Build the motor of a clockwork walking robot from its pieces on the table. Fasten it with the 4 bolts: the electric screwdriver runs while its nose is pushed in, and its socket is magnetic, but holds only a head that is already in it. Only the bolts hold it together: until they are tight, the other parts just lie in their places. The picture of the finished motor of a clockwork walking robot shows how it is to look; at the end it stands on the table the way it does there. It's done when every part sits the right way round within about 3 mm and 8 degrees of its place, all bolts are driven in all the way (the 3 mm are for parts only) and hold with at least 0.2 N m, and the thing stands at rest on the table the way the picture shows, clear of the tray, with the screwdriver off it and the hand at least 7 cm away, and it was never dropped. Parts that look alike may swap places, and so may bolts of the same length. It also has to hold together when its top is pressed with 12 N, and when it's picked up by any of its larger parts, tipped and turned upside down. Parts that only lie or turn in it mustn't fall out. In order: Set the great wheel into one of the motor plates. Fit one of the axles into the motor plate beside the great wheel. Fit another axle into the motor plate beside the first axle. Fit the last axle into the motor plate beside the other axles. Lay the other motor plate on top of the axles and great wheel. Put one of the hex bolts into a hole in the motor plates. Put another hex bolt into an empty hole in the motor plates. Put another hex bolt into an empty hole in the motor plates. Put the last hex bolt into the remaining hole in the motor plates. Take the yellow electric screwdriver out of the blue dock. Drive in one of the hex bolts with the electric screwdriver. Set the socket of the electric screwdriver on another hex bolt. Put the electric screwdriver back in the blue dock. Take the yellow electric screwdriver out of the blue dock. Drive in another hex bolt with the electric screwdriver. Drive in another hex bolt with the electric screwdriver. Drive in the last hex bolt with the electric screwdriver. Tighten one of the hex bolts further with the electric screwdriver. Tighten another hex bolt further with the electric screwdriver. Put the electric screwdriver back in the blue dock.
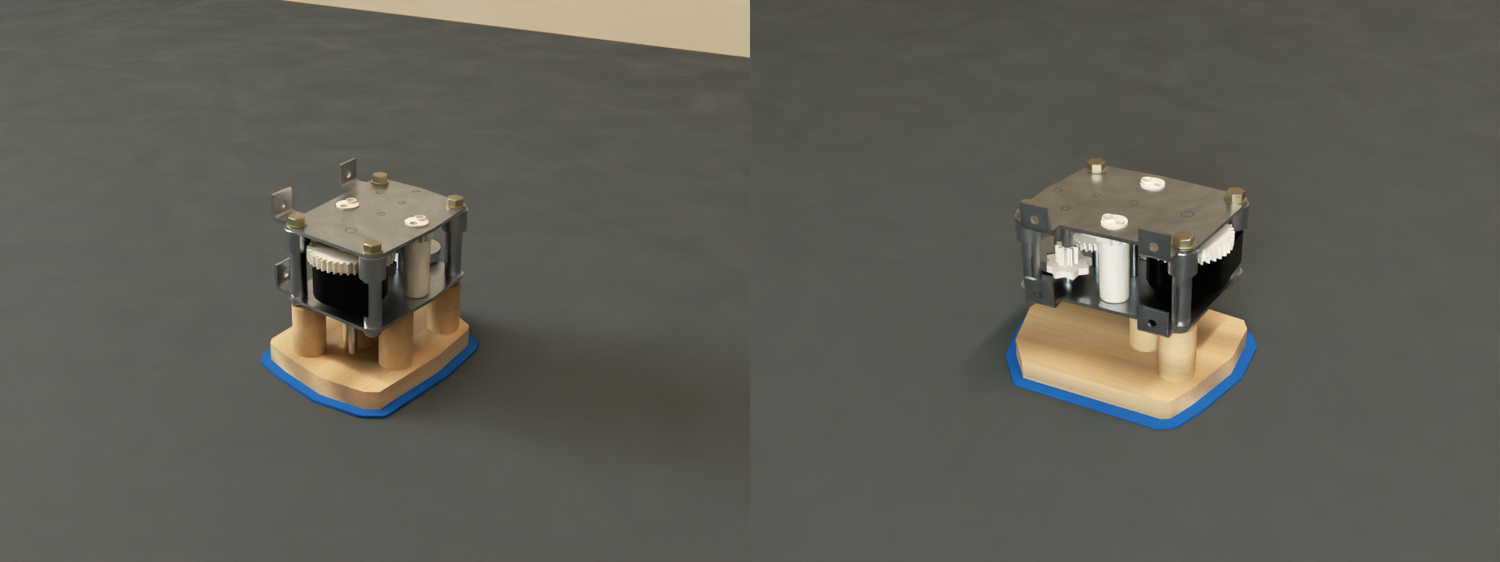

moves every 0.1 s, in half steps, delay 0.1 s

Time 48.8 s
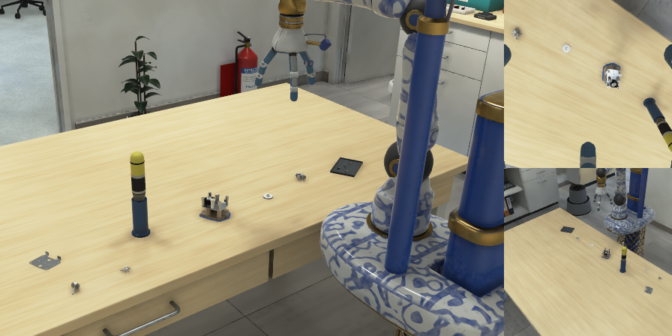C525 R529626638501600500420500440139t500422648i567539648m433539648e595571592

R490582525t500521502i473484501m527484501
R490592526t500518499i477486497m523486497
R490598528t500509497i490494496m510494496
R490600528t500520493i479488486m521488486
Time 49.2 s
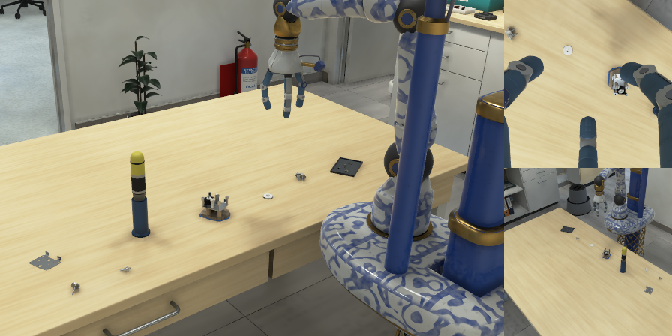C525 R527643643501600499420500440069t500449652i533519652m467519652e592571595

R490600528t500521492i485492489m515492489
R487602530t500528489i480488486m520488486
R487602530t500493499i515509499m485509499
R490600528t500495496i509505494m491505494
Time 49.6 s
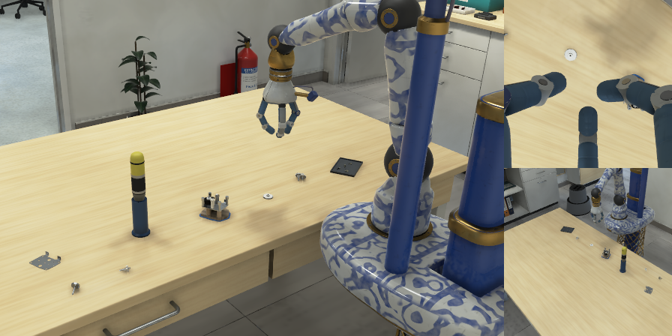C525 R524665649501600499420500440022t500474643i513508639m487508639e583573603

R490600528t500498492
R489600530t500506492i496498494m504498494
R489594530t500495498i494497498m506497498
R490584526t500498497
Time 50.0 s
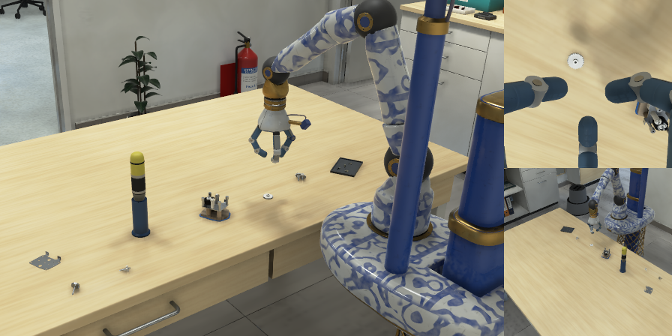C525 R522687655501600499420500440034t500473635i521512633m479512633e573578613

R494564519t500504497i496497500m504497500
R495542511t500510497i497498500m503498500
R499520506t500508499
Rt500506500
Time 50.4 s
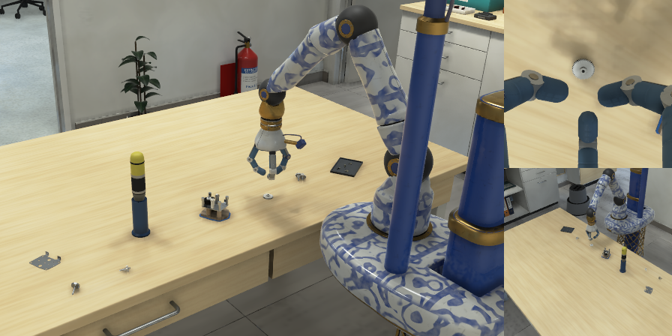C525 R520701659501600499420500440024t500475633i515509633m485509633e565584621

R500500500t500505500
Rt500505500
Rt500501499i497499499m503499499
Rt500504497i493496496m507496496
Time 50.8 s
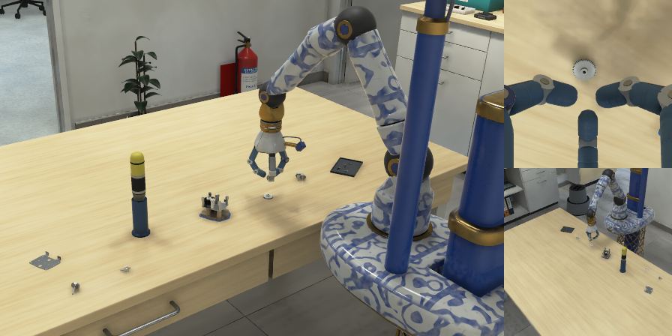C525 R520702659501600500420500440018t500482633i514508633m486508633e565584621

Rt500501500i500500501m500500501
Ri502501501m498501501
hold
hold
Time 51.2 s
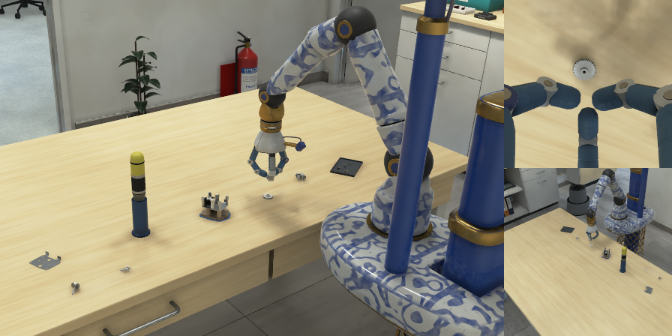C525 R520702659500600500420500440013t500484632i512507632m488507632e565584621

hold
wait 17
R500500500500502500500
R500500502500508500500
R500500502500518500500
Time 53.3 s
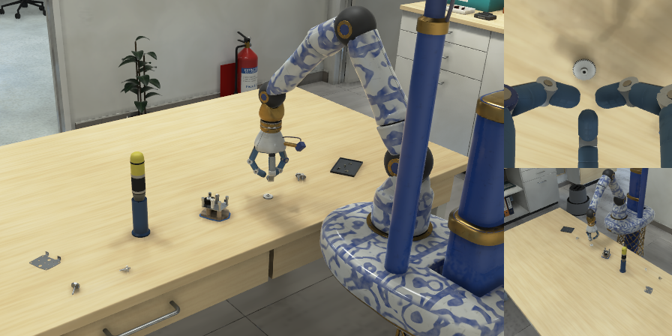C525 R520702659500600500419500441016t500484633i514508633m486508633e565584621

R500500502498532500500
R500498502497546497500
R502498502497558497500
R502502502497564497500
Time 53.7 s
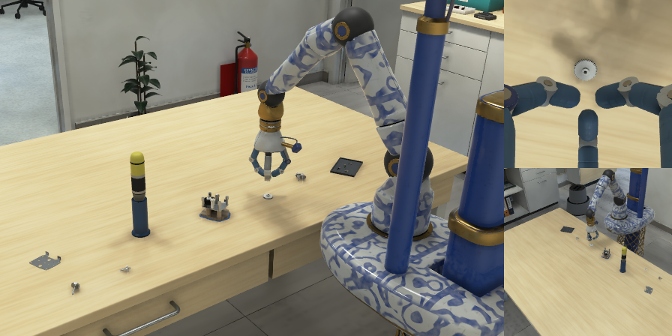C525 R520702660501600498406501466016t500484633i514508633m486508633e564585621

R499506504497564497500
R499516504497558495500
R500538502498536498500
R502554500500516500500
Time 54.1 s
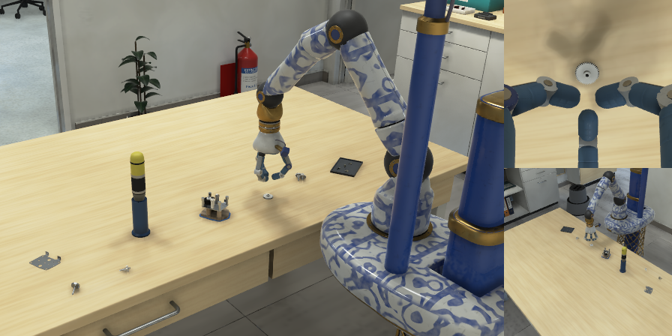C525 R520705661503600495400503509016t500484633i514508633m486508633e560586621

R502548500500504500500
R502530500
hold
R500502500
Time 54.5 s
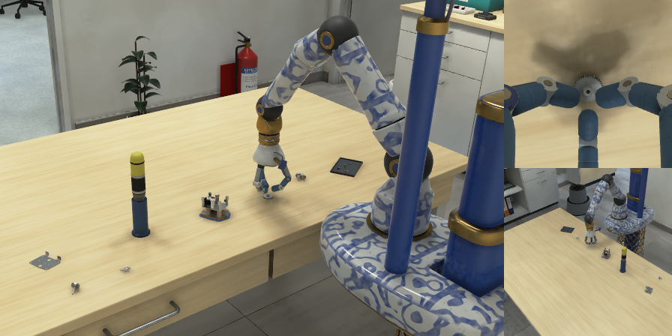C525 R520714661503600495401503513016t500484633i514508633m486508633e556591624

hold
hold
R500500500
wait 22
R500500500
R500504500
R500510500
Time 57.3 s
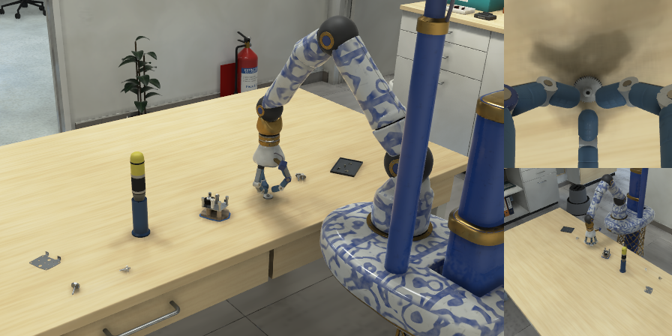C525 R520714661502600495401503512016t500484633i514508633m486508633e556591624

R500514500
R500514500
R500510500
R500506500t500505500i496497500m504497500
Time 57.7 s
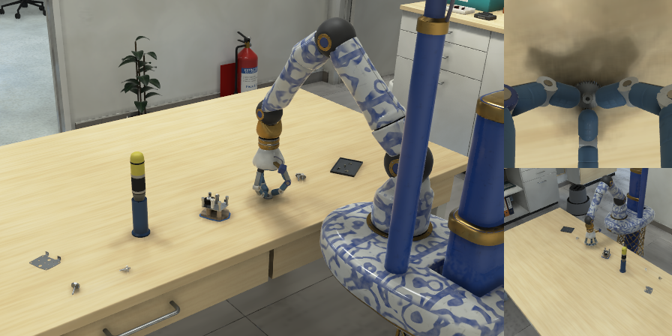C525 R520717661503600495401503512016t500484633i514508633m486508633e555592625

hold
Rt500505500i496497500m504497500
Rt500505500i495498500m505498500
Rt500504500i495498500m505498500
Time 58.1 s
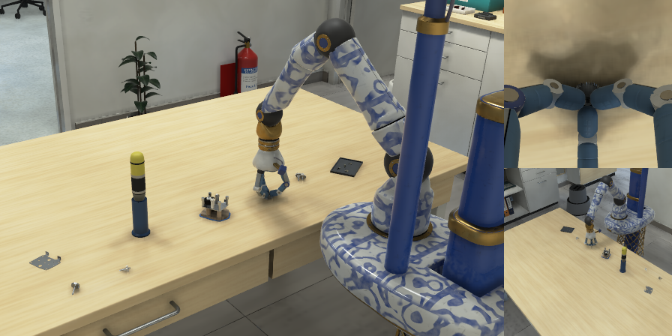C525 R520717661502600495401503512006t500489633i510505633m490505633e554593626

Rt500502500i495498500m505498500
Rt500502498i497498497m503498497
Rt500504497i495497495m505497495
hold
Rt500504497
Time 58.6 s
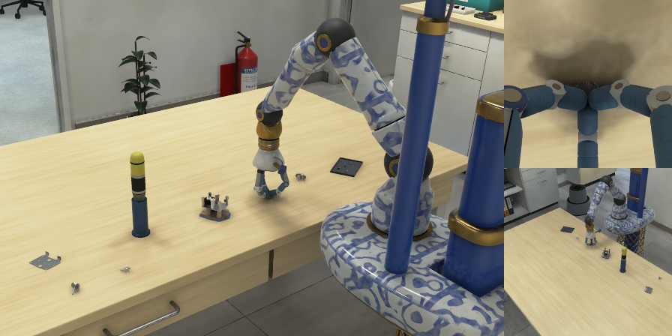C525 R520717661502600495401503512003t500490633i509505633m492505633e555593626

Ri494496495m506497495
Rt500505496i493496494m507496494
Ri492495494
Rt500506496m508495494
Rt500507495i491495493m509495493
R500498500i490494492
R500492500m510494492e498498491
R500486500t500508494i489493491m511494491
R498484500t500509494i488493490m511493491
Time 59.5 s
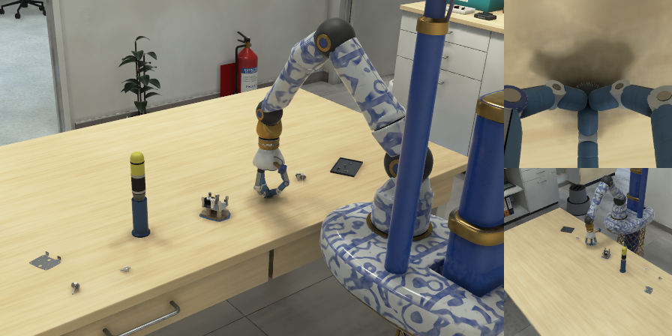C525 R520716661502600495401503512003t500490633i509505633m492505633e554592625

R500486500t500509493m512493490
R500492500i487492489
hold
hold
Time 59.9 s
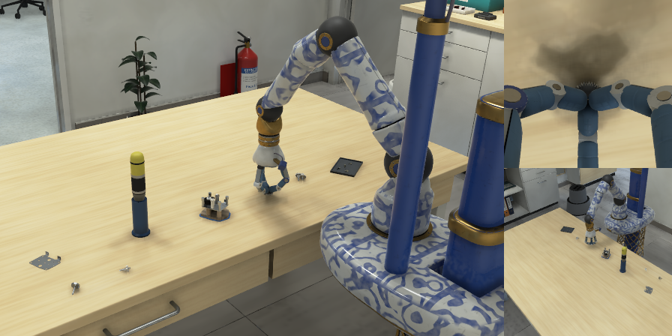C525 R520714661502600495401503512003t500490633i509505633m492505633e555591624

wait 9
R500496500
R500490500
R500478500
R500464500
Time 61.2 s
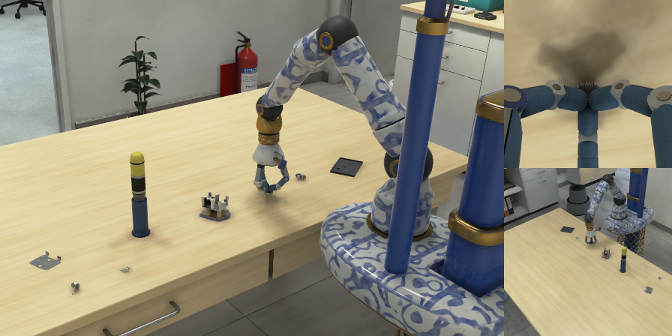C525 R520712661502600495401503512003t500490633i509505633m492505633e556591623

R497450497500496500500
R488440491500492500500
R470450479500484500500
R448472466500474500500
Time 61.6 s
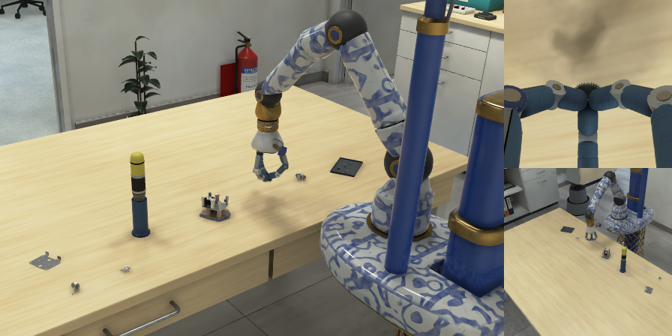C525 R518701659502600496400503508003t500490633i509505633m492505633e560586619

R434490457500466500500
R428498453500464500500
R428500453500464500500
R430502454500462500500
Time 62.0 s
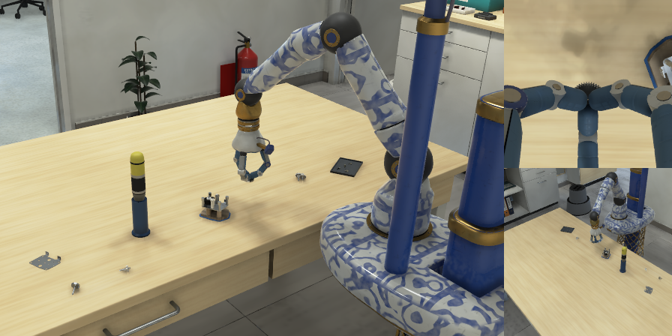C525 R504699650504600496401503483003t500490633i509505633m492505633e556587616

R430500454500462500500
R431500452500464500500
R436500455500466500500
R441498462500470500500
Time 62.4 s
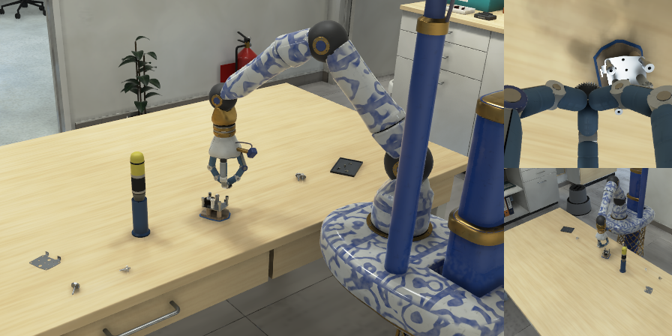C525 R489699640505600498410504457003t500490633i509505633m492505633e549592614

R450500468500474502500
R460508475500480502500
R475512484500488500500
R489514494500494500500
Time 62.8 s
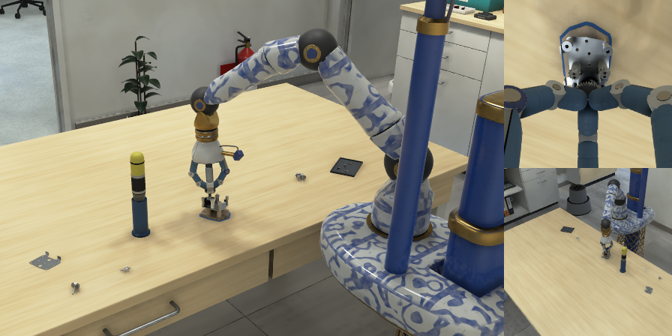C525 R479700634506600498419504442003t500490633i509505633m492505633e543596613

R498512498
R502506500500500502500
hold
hold
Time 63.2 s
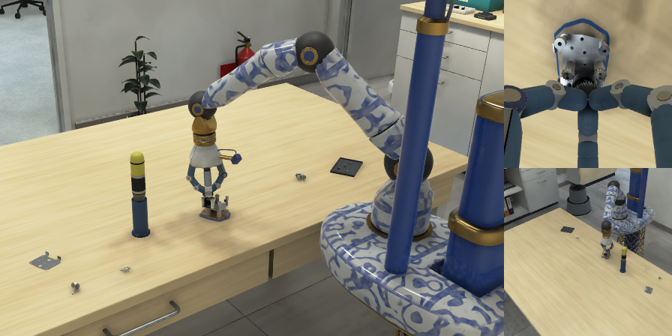C525 R478702634505600498420503440003t500490633i509505633m492505633e541598613

Rm512492490
hold
hold
Rt500510493
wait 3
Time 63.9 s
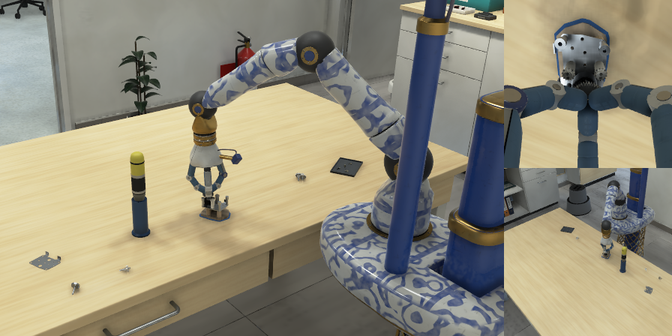C525 R479702634505600498420503441003t500490633i509505633m492505633e541598613

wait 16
Rm511492490
hold
hold
R502502500
R503506503
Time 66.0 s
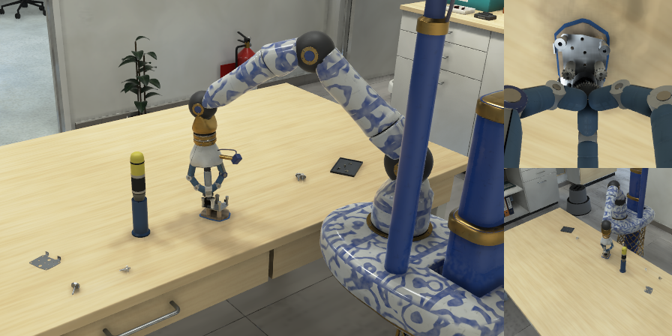C525 R479702634505600498420503441003t500490633i509505633m492505633e541598613

R503506503
R502506502
R500504502
R498504502t500510492
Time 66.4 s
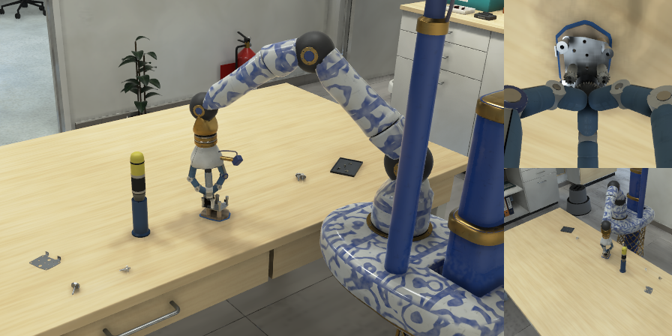C525 R479704634505600498420503441003t500490633i509505633m492504633e541598614

Rm511493491
hold
hold
hold
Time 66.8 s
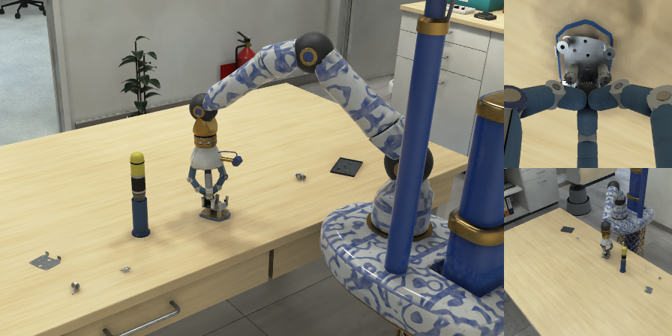C525 R479704634505600498420503441003t500490633i509504633m492504633e541598614

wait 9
Rt500511491m511493492
hold
R500500498
hold
R500502498500500498500
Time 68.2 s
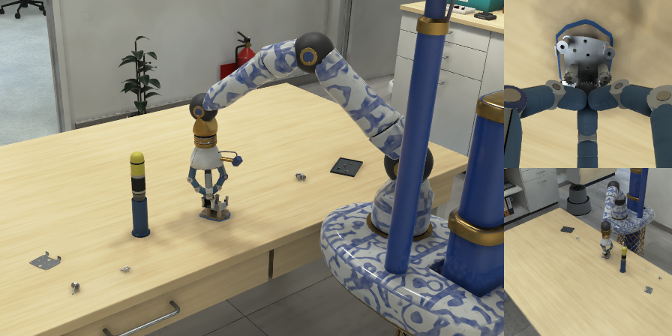C525 R479704634505600498420503441003t500490633i508504633m492504633e541598614

Ri488493490m511493491
hold
hold
hold
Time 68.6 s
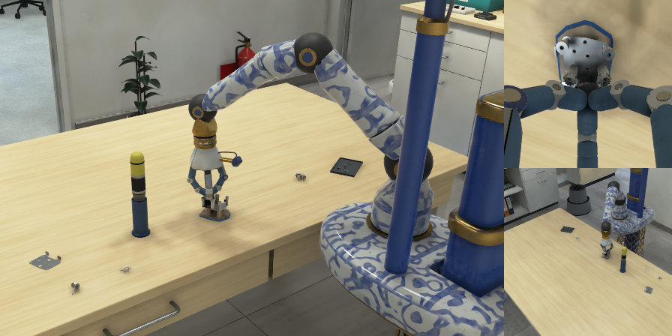C525 R479704634506600499420504441003t500490633i508505633m492504633e541599614

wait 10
R502500500
R500502500
R500504500
R500504500
R500504500i489492490
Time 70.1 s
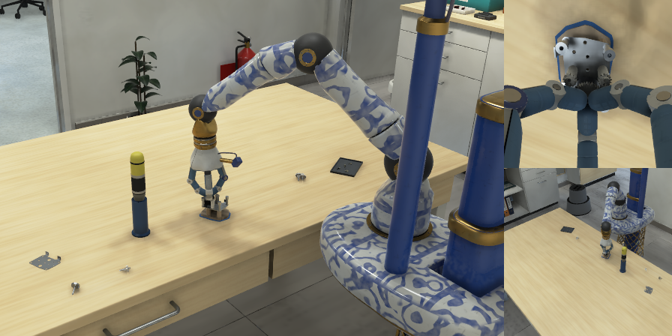C525 R479705634506600499420504441003t500490633i508505633m492504633e541599614

R500504500500498500500
hold
hold
hold
Ri489492491m512493490
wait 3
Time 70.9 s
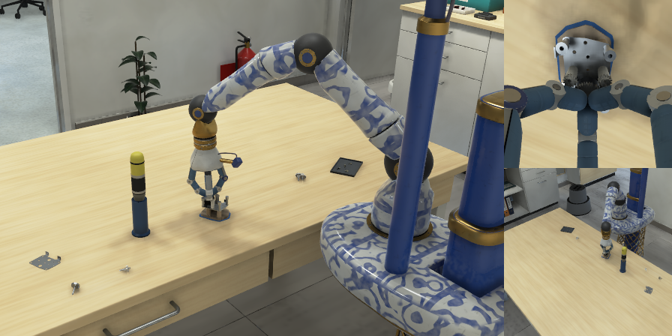C525 R479705634506600499420504440003t500490633i508505633m492504633e540599614

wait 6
Rt500509493i491493493m510494492
Rt500504497i496497497m505497497
Rt500499500i501500500m499500500
Ri501501500m499501500
Rt500498500i502501500m498501500
Rt500497500i502502500m497502500
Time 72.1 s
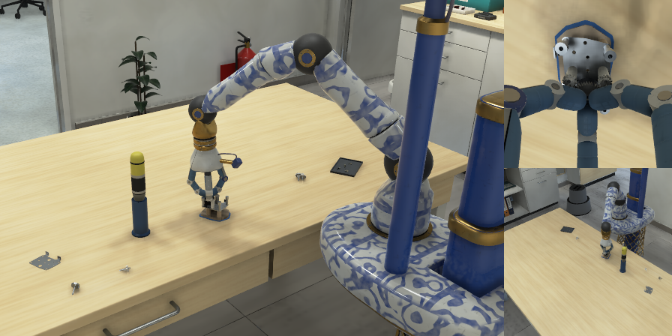C525 R479706634506600499420504440004t500489633i509505633m491504633e540599614

Rt500497500i503502500m496502500
Rm497502500
Rm499501500
R500496500
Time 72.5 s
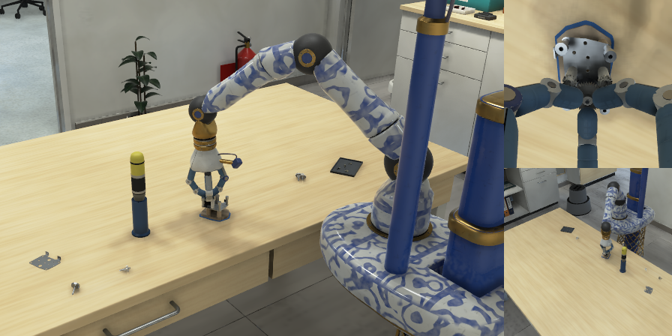C525 R479706634506600499420504440011t500486633i512507633m488507633e540599614

R500490500t500499500i501501500m499501500
R500480500t500496500i504502500m497502500
R500474500
R500474500
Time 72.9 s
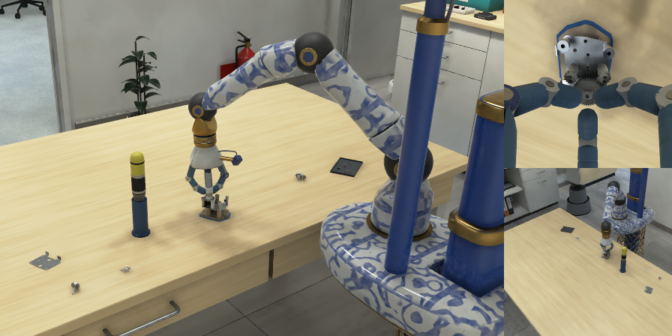C525 R479703634506600499420504440016t500484633i514508633m486508633e541598614

R500482500e504492491
R500490500
hold
hold
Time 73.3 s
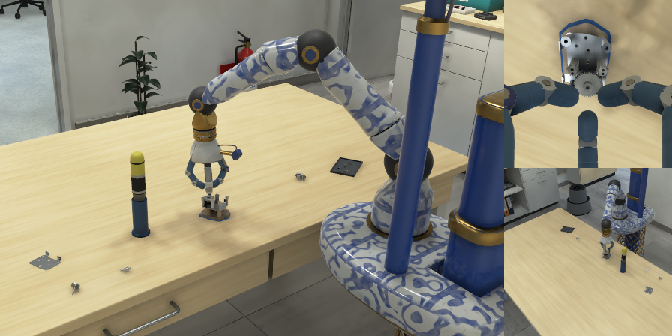C525 R479699634506600499420504440019t500482633i516509633m485509633e542597612

hold
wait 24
R502494500
R503484503
R517484514
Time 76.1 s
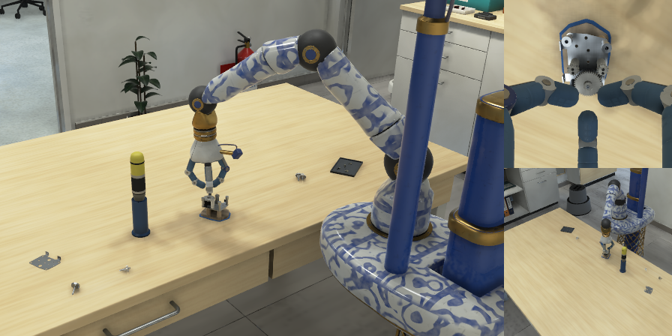C525 R479699634506600499420504440019t500482633i516509633m485509633e542596612

R536490531500500502500
R555496547t500496500i503502500m497502500
R567498558
R573500561500500500500
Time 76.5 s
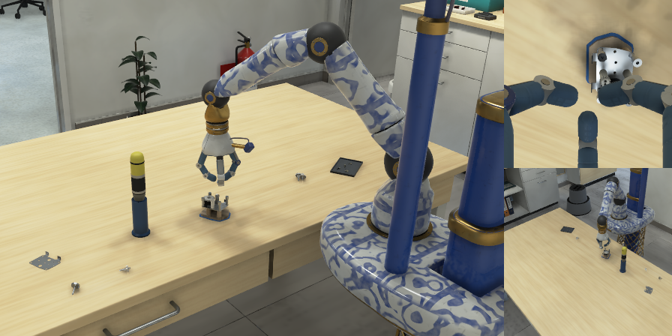C525 R488697642505600498420503440023t500480633i517510633m484509633e548593614

R576498562502500502500t500501500i499500500m500500499
R578498562t500498500i502501500m497502500
R576498564
R574498563500500500500
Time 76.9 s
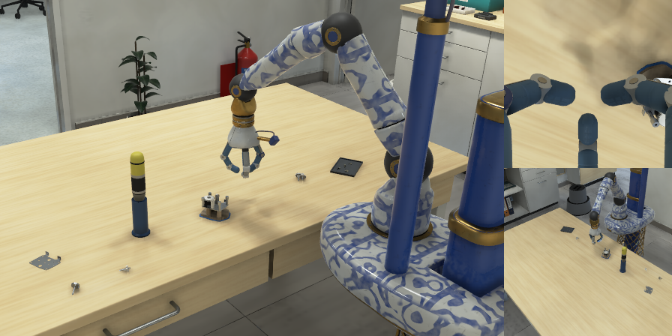C525 R504697655503600499420502440027t500478633i519511633m481511633e557588619

R575498561t500500499i501500500m500500499
R576498562t500497500i503502500m498501500
R573500561502500500500m498501500
R572500563
